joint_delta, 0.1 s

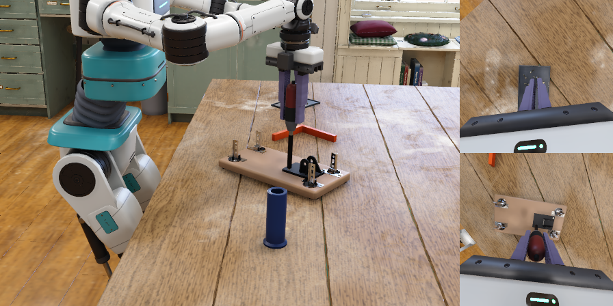R joints 84 45 -78 94 -93 97 -6, 499 -231 167, 1 2 -100, 82 -58 0, 33. L joints 59 53 -63 83 -123 87 -94, 537 426 44, 13 22 -97, 87 -50 0, 7. Torso joints 339. Base. Camera 485 -1640 619, -9 93 -36, 100 10 1

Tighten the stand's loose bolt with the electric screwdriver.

R491500496498493490498467 L500498500498500500499501 B500500500
